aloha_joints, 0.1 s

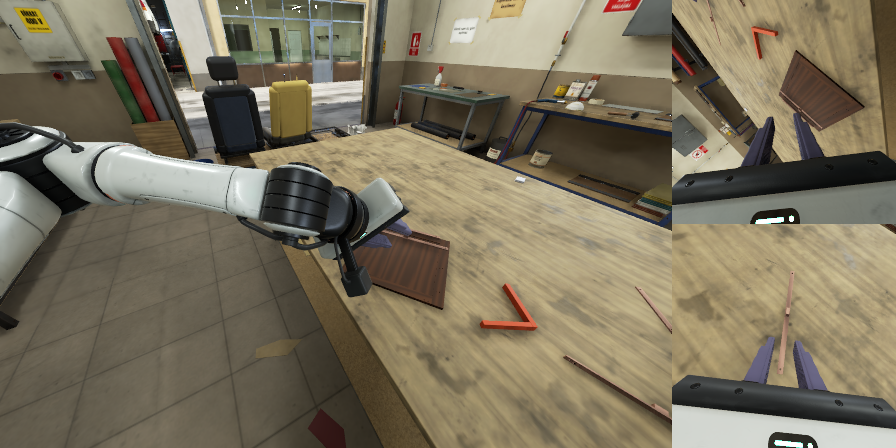R joints 59 80 -85 47 -47 37 -46, 482 -753 830, 61 -10 -79, -16 -99 0, 34. L joints 99 33 -92 124 -128 62 -49, 491 -30 1049, 62 -47 -63, -18 70 -70, 34. Torso joints 352. Base. Camera 154 17 1333, 77 15 -62, 20 -98 0
[1.734, 0.567, -1.608, 2.171, -2.233, 1.077, -0.857, 0.27, 1.032, 1.402, -1.488, 0.813, -0.822, 0.642, -0.797, 0.27, 0.352, 0.000, 0.000, 0.000]

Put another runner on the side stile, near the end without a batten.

[1.734, 0.568, -1.608, 2.172, -2.233, 1.077, -0.857, 0.27, 0.954, 1.345, -1.468, 0.735, -0.722, 0.622, -0.889, 0.22, 0.352, 0.000, 0.000, 0.000]
